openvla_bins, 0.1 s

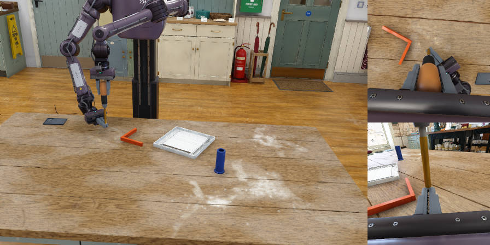R -409 13 1804, 65 47 -60, -75 26 -61, 2. L -396 -150 1717, -4 91 42, -100 -6 3, 35. Base. Camera 862, 4 -91 -42

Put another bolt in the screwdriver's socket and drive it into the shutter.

128 128 128 128 128 128 0 128 128 128 128 128 128 57 128 128 128
